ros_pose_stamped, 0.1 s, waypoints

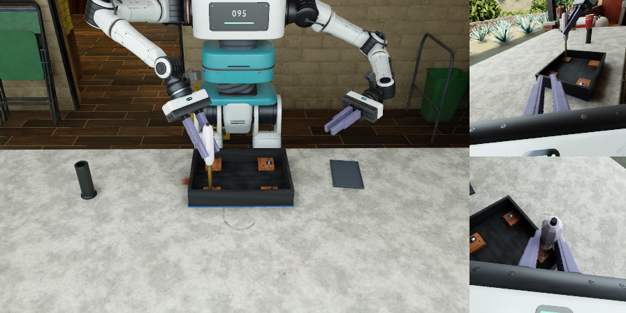R 604 -90 176, 48 43 -76, 67 -74 0, 28. L 463 283 165, 57 -78 -26, -81 -59 0, 14. Base. Camera 1538 -31 781, -83 1 -56, 1 100 0
right_pose: {position: {x: 0.6038, y: -0.0900, z: 0.1761}, orientation: {x: -0.875, y: -0.339, z: -0.322, w: 0.124}}
right_gripper: {position: 0.0283}
left_pose: {position: {x: 0.4630, y: 0.2828, z: 0.1651}, orientation: {x: 0.708, y: -0.361, z: 0.541, w: 0.277}}
left_gripper: {position: 0.0144}
base: {forward: 0.0000, left: 0.0000, turn_left: 0.000}

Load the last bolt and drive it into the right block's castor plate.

right_pose: {position: {x: 0.6036, y: -0.0898, z: 0.1765}, orientation: {x: -0.877, y: -0.336, z: -0.322, w: 0.119}}
right_gripper: {position: 0.0002}
left_pose: {position: {x: 0.4629, y: 0.2828, z: 0.1652}, orientation: {x: 0.706, y: -0.360, z: 0.543, w: 0.279}}
